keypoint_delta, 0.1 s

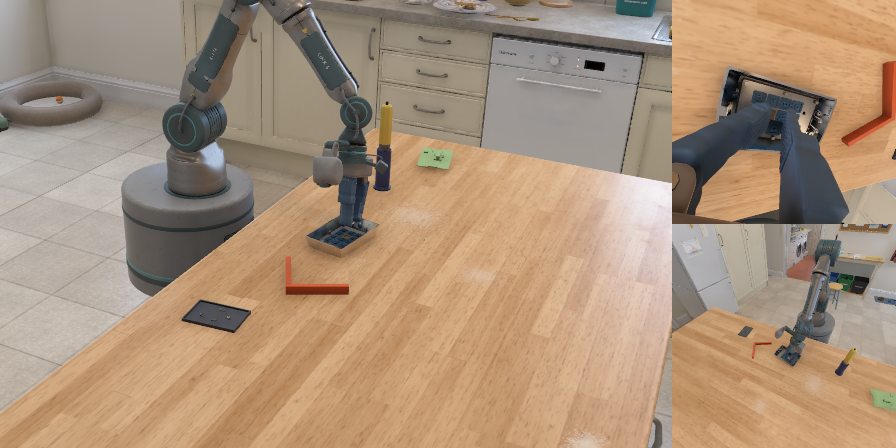R 54 858 1773, -5 95 -29, -56 -27 -78, 17. Base. Camera 914, 1 44 90, 100 -3 0

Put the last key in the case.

R503503499497497493502499500
